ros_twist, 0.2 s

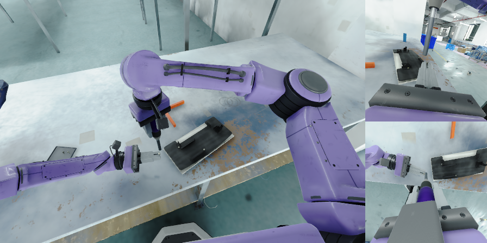R 427 34 250, 2 0 -100, 50 -87 0, 37. L 419 48 82, 0 -100 -1, -100 0 1, 2. Base. Camera 125 -10 658, 61 -8 -78, -14 -99 0

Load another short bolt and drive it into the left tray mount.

right_twist: {linear: {x: -0.012, y: 0.008, z: -0.006}, angular: {x: 0.00, y: 0.00, z: 0.00}}
right_gripper: {position: 0.001}
left_twist: {linear: {x: 0.000, y: 0.000, z: 0.000}, angular: {x: 0.00, y: 0.00, z: 0.00}}
left_gripper: {position: 0.005}
cmd_vel: {linear: {x: 0.000, y: 0.000}, angular: {z: 0.00}}
